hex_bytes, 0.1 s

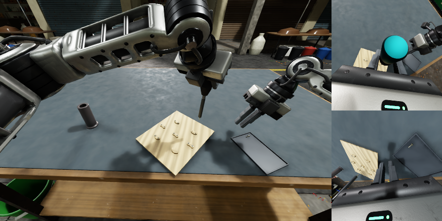R 264 300 325, -44 90 2, 84 42 -34, 12. L 121 155 337, 44 70 56, 79 0 -61, 34. Base. Camera 381, 0 61 80, 100 0 0

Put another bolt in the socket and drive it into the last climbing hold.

83084F7F9745850989E4676D7FD89F800800800FFF800800800
